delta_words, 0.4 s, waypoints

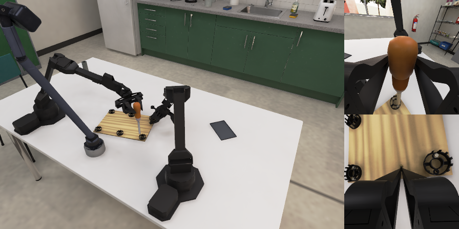R -116 850 1007, -55 83 -2, 27 20 94, 2. L -166 676 895, 58 17 -79, -80 -1 -59, 37. Camera 1633, 0 62 79, 100 0 0

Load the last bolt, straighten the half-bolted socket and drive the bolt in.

R right 0 close 2 L right 1 up 3 tipaway 0 close 5
